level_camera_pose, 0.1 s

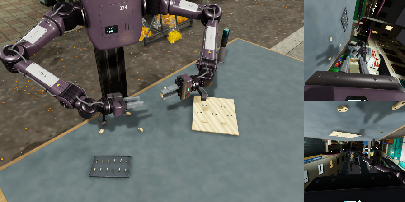R -59 632 765, 89 18 42, -44 10 89, 27. L 49 624 801, -90 11 -43, -2 -98 -20, 26. Base. Camera 772, 0 64 77, 100 1 0
R485658441589518542456510589027 L512656450410511457498402480026 B500500500

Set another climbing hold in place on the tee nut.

R479662440584539539451519585027 L518658452412522458496408460024
